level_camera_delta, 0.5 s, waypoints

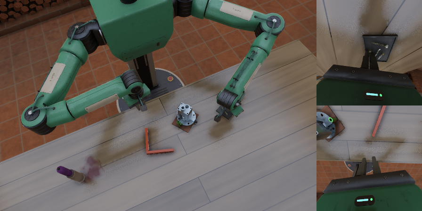R -168 916 475, 0 100 0, -82 0 -57, 18. L 286 1041 503, 34 91 23, -57 0 82, 4. Camera 1062, -8 88 46, 100 9 0

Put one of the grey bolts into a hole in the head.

R500500500 L496470501500502508496
